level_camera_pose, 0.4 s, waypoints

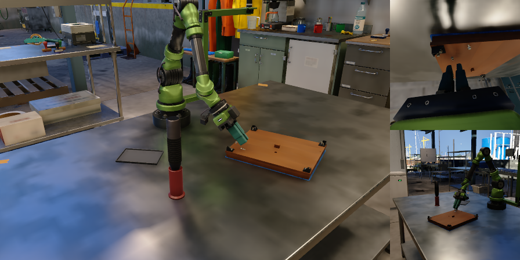R 159 470 974, 60 76 -25, 38 0 92, 11. Camera 534, -1 40 91, 100 2 0
R540617493560576475538500592011

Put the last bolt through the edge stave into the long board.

R539620493578552465541500591011
